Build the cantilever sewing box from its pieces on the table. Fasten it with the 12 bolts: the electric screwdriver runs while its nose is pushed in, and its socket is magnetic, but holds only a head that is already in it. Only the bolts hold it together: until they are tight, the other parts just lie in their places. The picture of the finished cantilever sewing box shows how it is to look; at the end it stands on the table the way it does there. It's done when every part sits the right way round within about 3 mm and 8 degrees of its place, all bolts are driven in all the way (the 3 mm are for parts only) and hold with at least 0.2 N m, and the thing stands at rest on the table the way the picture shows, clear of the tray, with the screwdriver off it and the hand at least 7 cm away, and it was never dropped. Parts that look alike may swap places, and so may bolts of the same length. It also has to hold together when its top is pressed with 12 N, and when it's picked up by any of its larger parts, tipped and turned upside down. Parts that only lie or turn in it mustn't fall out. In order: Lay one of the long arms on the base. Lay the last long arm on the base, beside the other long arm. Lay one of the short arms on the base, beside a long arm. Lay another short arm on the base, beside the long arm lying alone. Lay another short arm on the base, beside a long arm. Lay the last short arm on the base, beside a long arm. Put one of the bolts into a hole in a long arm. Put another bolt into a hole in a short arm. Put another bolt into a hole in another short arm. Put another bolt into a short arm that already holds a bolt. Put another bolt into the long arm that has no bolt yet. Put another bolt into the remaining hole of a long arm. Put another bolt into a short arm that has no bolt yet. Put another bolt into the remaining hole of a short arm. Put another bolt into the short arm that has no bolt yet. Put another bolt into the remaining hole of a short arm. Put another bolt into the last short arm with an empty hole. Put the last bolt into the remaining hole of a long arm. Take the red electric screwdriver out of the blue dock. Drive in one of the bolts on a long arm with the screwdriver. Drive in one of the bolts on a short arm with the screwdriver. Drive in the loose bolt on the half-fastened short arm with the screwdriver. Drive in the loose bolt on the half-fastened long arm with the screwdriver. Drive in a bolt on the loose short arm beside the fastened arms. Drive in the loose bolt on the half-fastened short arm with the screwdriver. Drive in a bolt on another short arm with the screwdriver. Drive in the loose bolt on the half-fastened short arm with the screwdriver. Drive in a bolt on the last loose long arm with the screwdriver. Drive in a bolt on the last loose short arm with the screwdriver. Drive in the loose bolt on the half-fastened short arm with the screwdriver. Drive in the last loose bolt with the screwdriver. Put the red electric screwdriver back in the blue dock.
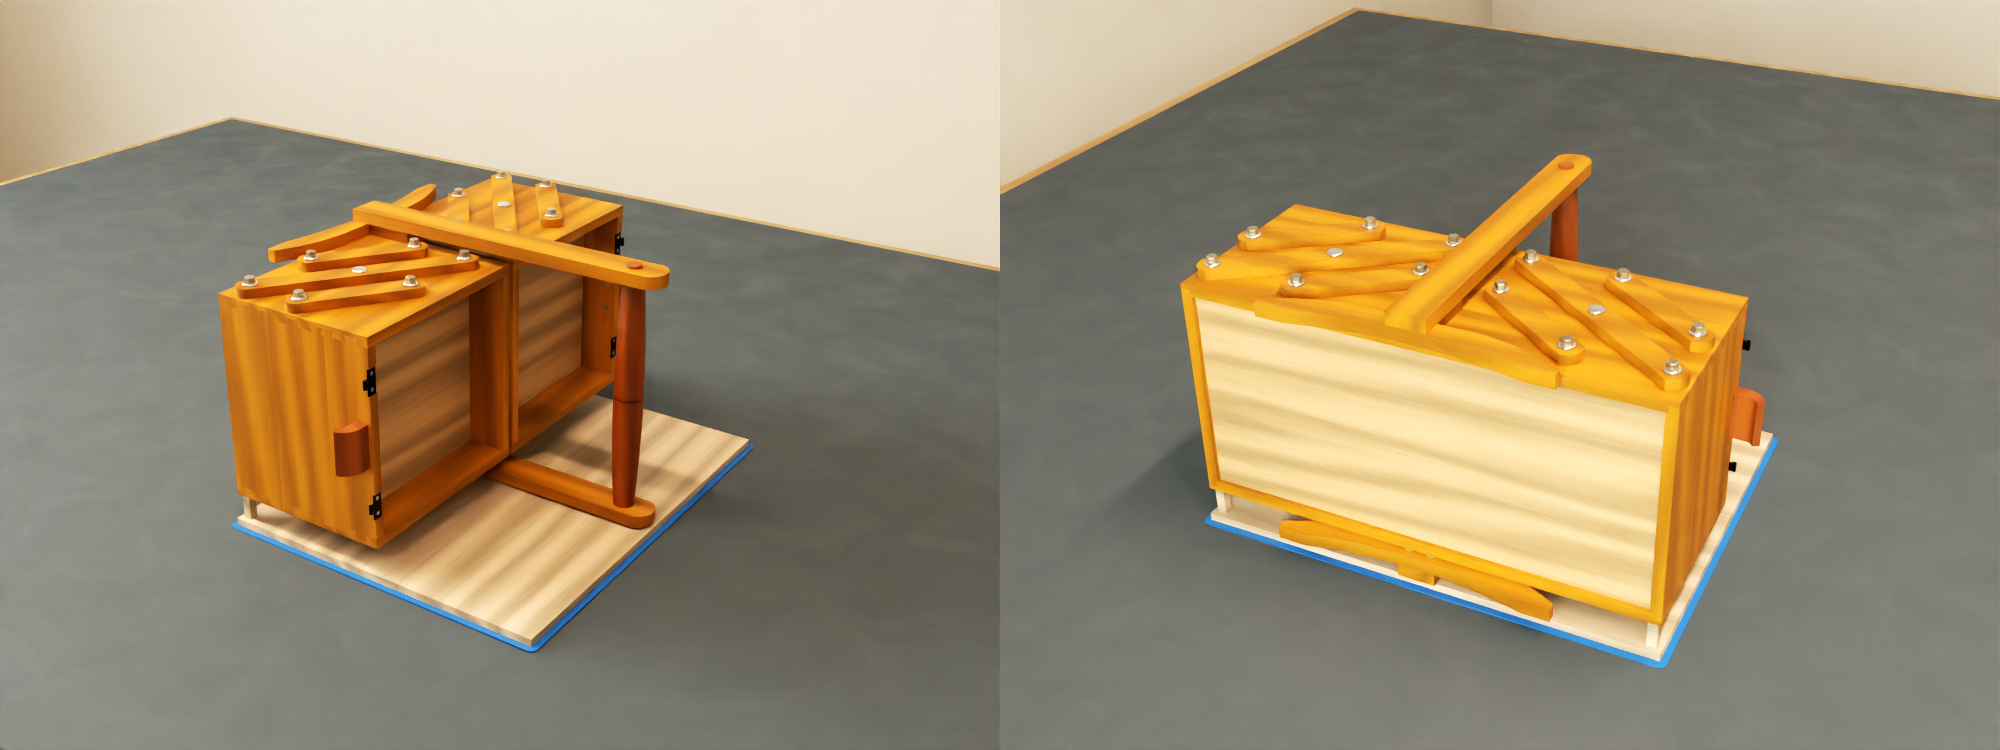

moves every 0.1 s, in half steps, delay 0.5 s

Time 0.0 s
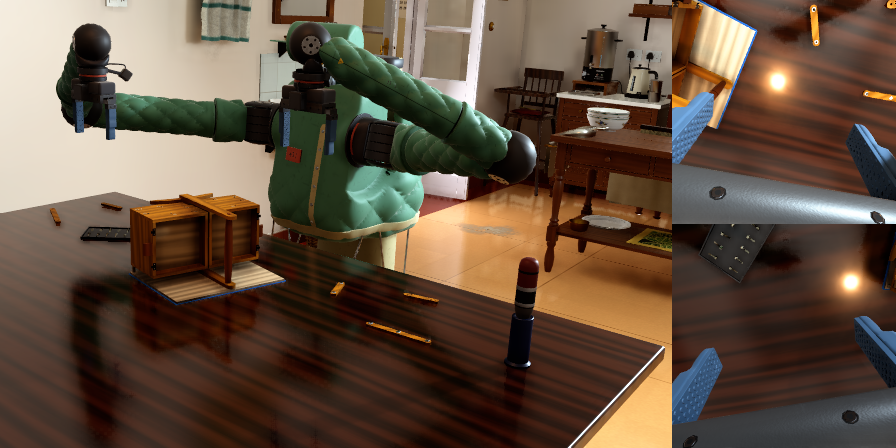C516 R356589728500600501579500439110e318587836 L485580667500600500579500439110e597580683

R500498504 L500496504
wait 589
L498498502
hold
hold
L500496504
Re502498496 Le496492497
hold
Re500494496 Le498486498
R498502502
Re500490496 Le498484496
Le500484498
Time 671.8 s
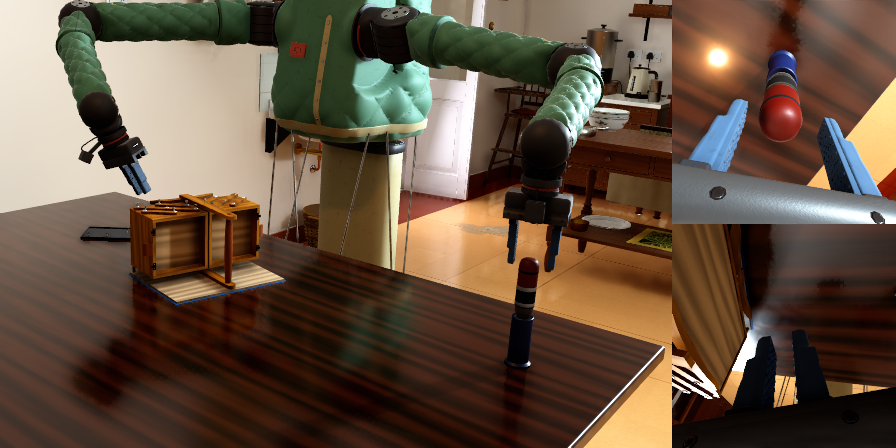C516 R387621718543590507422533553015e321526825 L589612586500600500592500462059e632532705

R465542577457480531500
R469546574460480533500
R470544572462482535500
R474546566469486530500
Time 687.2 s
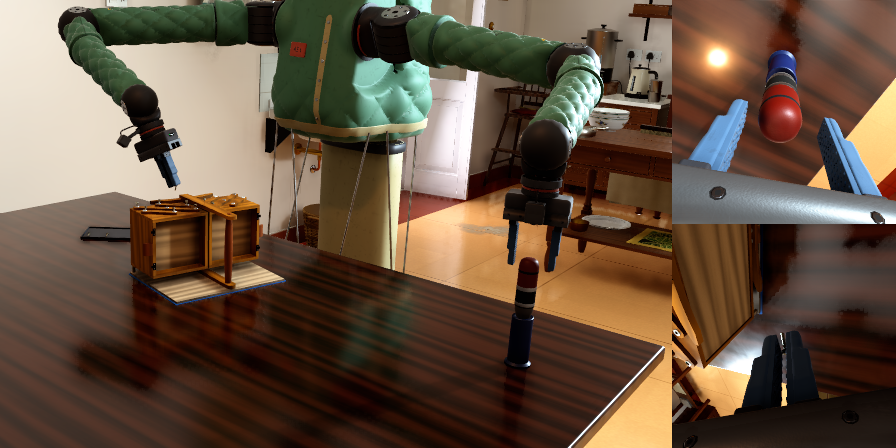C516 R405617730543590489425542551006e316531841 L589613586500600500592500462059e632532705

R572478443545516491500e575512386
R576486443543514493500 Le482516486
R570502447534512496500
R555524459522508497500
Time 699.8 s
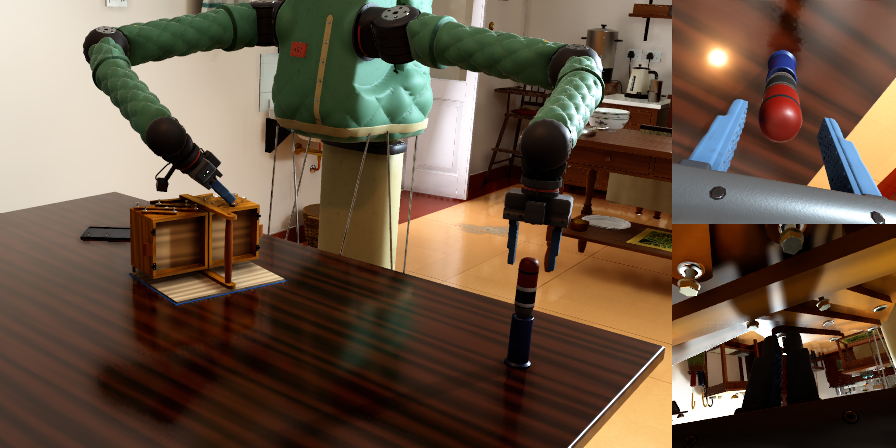C516 R442618698561571535452498588006e350541785 L589613586500600500592500462059e632532705

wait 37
R498496502500500500514
R498496502500500500504
hold
hold
hold
hold
R500486504
R499464506
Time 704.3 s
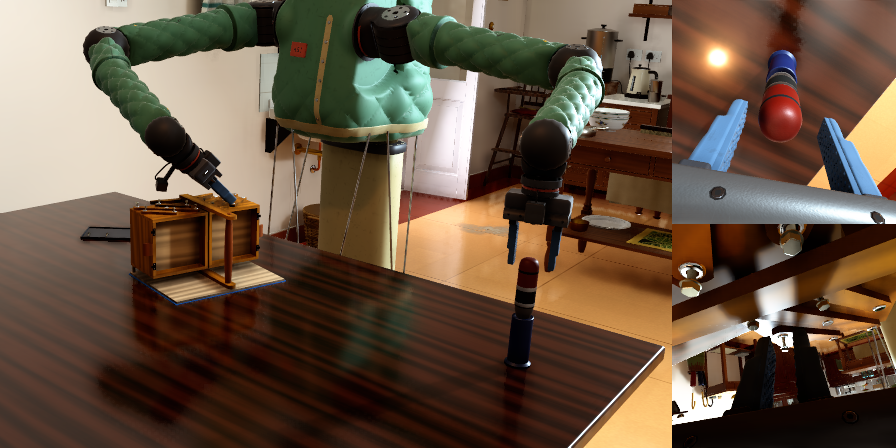C516 R442617698561571536452498588018e350541785 L589613586500600500592500462059e632532705

R484448514494498501500
R453444532484496500500
R429454547472492501500
R416478553462490503500
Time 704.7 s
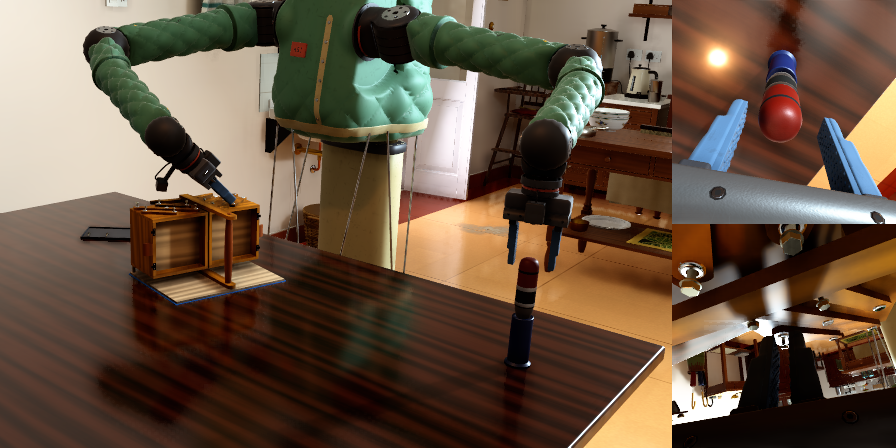C516 R442617698561571536452498588010e350541785 L589613586500600500592500462059e632532705

R414498553452486506505
R417512550451484508500
R417516548451482510504
R421524548453480512500e454502586
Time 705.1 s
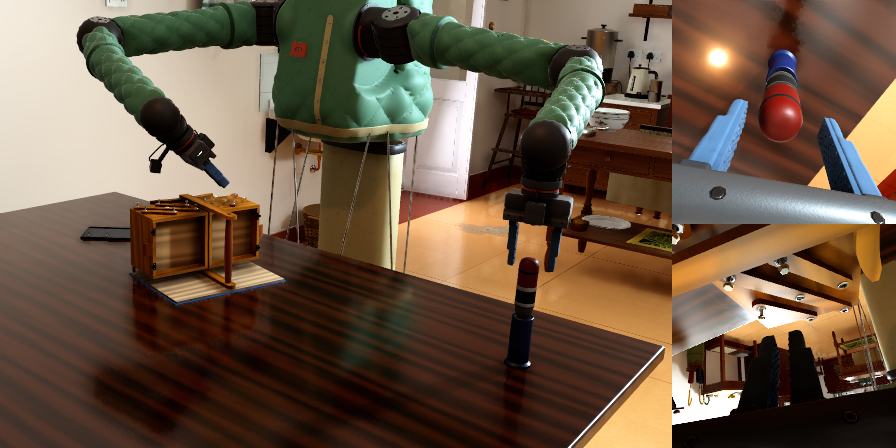C516 R436608702560573531450504587010e344535791 L589613586500600500592500462059e632532705

R423530548454480516500 Le482512484
R419534550454480518500
R419532550456480519503
R422540552456480521500
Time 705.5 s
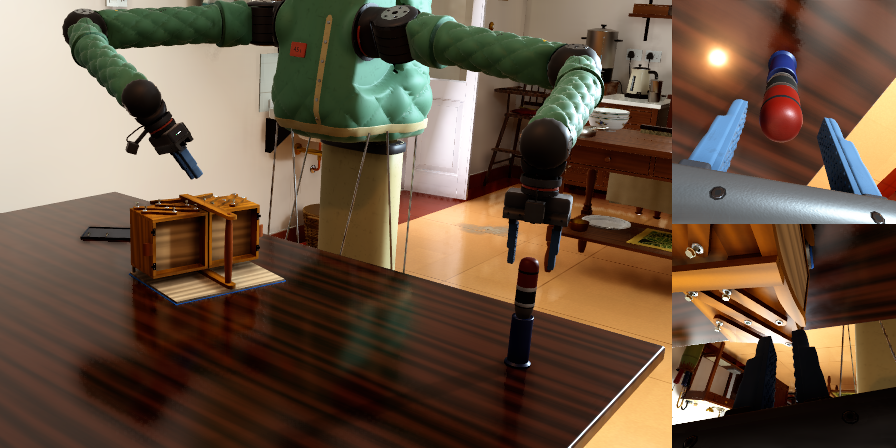C516 R418608712554583510440530575015e328531811 L589612587500600500592500462059e632532705

R423538550456480523500
R425542549459480527500
R429546547459480529503
R431544543461480531500e491520576
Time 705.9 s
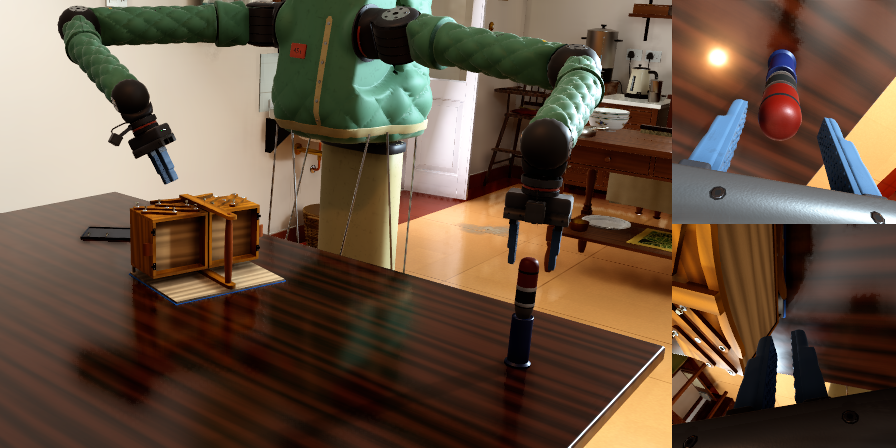C516 R401615722544589488427544552014e318530833 L589612586500600500592500462059e632532705

R429546545464482533500
R429548549464482535500
R428554553466482536500e500538581
R429554549468484536500
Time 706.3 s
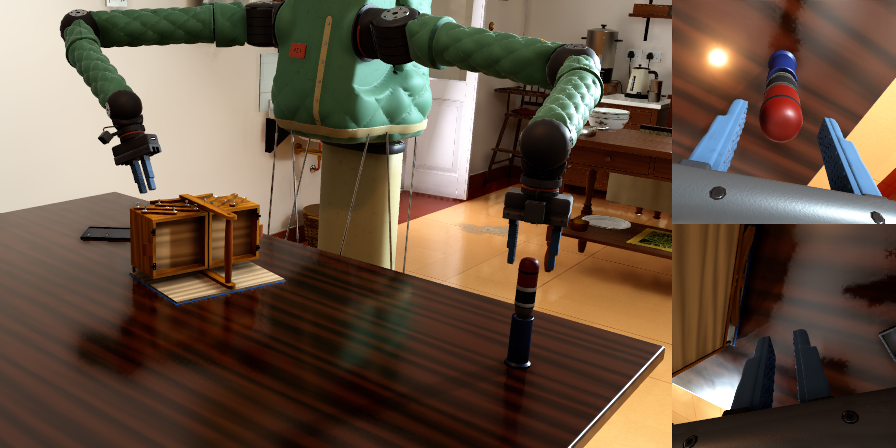C516 R385624732531589466413541526020e312533855 L589612586500600500592500462059e632533705

R435558542474488531500
R444558539481492522500
R461552529490496513500e507530523
R474546519495498507500
